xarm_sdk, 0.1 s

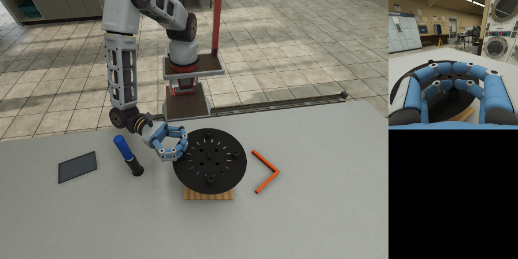R 948 -54 211, 64 77 -5, 77 -64 0, 0, tips 18 -9 129, 18 7 129, -18 9 130, -18 -9 130. Base. Camera 1235 -47 672, -62 6 -78, 13 99 -3
arm.set_servo_cartesian([947.5, -54.4, 211.0, -177.8, -86.9, 47.8])
arm.set_gripper_position(0)
arm.move_thumb(18.4, -8.6, 129.1)
arm.move_index(18.4, 6.8, 128.8)
arm.move_middle(-18.4, 9.0, 129.6)
arm.move_ring(-18.4, -8.8, 129.6)
base.move(0.0, 0.0, 0.0)

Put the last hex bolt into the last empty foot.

arm.set_servo_cartesian([947.6, -54.4, 209.6, -179.9, -87.1, 49.9])
arm.move_thumb(18.4, -8.4, 129.1)
arm.move_index(18.4, 6.3, 128.0)
arm.move_middle(-18.4, 6.3, 128.3)
arm.move_ring(-18.4, -6.1, 128.3)
